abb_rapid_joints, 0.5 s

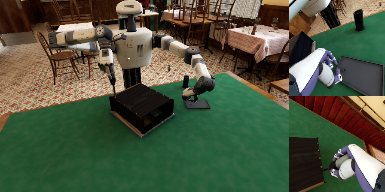R joints 125 54 -100 113 82 -84 73, 530 -227 1042, -1 7 -100, 97 -24 -2, 25, tips 15 24 124, 24 62 126, 6 66 125, -11 44 56, -22 41 51. L joints 84 21 -92 40 112 -114 -127, 585 232 797, -8 14 -99, 89 46 0, 4, tips 17 -33 106, 18 -61 108, 7 -43 74, -9 -40 66, -21 -39 60. Torso joints 560. Base. Camera 1362 -283 1441, -81 22 -55, 29 96 -4
T_ROB_R: MoveAbsJ [124.9,54.2,-100.4,113.1,82.5,-84.3,73.3], vmax, fine, tool0;
T_ROB_R: g_MoveTo 24.7;
T_ROB_R: Set_thumb [15.4,24.0,124.1];
T_ROB_R: Set_index [23.6,61.7,125.5];
T_ROB_R: Set_middle [6.2,65.5,125.3];
T_ROB_R: Set_ring [-10.6,43.6,55.8];
T_ROB_R: Set_little [-21.9,41.4,50.8];
T_ROB_L: MoveAbsJ [83.8,20.8,-91.5,40.1,111.8,-114.2,-126.5], vmax, fine, tool0;
T_ROB_L: g_MoveTo 4.1;
T_ROB_L: Set_thumb [17.5,-33.0,106.2];
T_ROB_L: Set_index [18.1,-60.8,108.2];
T_ROB_L: Set_middle [6.5,-43.4,73.8];
T_ROB_L: Set_ring [-9.5,-39.7,66.0];
T_ROB_L: Set_little [-21.3,-39.0,59.9];
Set_torso [560.5];
Set_base [0.0,0.0,0.0];

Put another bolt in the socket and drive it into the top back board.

T_ROB_R: MoveAbsJ [124.4,54.4,-100.6,113.5,81.9,-84.0,73.7], vmax, fine, tool0;
T_ROB_R: g_MoveTo 9.5;
T_ROB_R: Set_thumb [16.0,47.8,117.0];
T_ROB_R: Set_index [22.8,54.4,123.2];
T_ROB_R: Set_middle [5.7,51.4,119.2];
T_ROB_R: Set_ring [-10.8,43.7,55.5];
T_ROB_R: Set_little [-21.4,41.3,51.2];
T_ROB_L: MoveAbsJ [82.5,20.3,-91.6,39.3,110.7,-113.3,-128.2], vmax, fine, tool0;
T_ROB_L: g_MoveTo 4.5;
T_ROB_L: Set_thumb [17.6,-32.3,106.8];
T_ROB_L: Set_index [18.1,-60.7,108.1];
T_ROB_L: Set_middle [6.5,-43.6,73.1];
T_ROB_L: Set_little [-21.2,-39.5,59.1];
Set_base [0.0,0.2,0.0];
